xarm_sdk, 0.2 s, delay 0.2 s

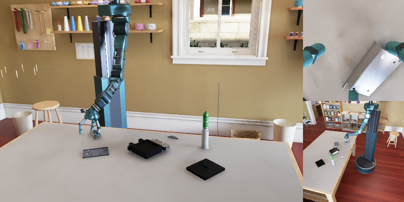R 245 -437 794, -7 -22 -97, 26 94 -23, 107, tips 0 -58 153, 56 32 153, -54 31 152. Base. Camera 1788 -1311 1548, -70 65 -30, 69 73 -3
arm.set_servo_cartesian([245.4, -436.8, 794.3, -166.8, -0.4, 164.5])
arm.set_gripper_position(612)
arm.move_thumb(0.0, -58.4, 152.5)
arm.move_index(55.7, 32.2, 152.9)
arm.move_middle(-53.6, 30.9, 152.5)
base.move(0.0, 0.0, 0.0)

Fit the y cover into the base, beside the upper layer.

arm.set_servo_cartesian([243.0, -444.8, 797.3, -182.8, -0.1, 164.6])
arm.set_gripper_position(598)
arm.move_thumb(0.0, -58.3, 152.5)
arm.move_index(54.3, 31.5, 153.0)
arm.move_middle(-52.3, 30.0, 152.7)
base.move(-0.3, 0.0, 0.0)
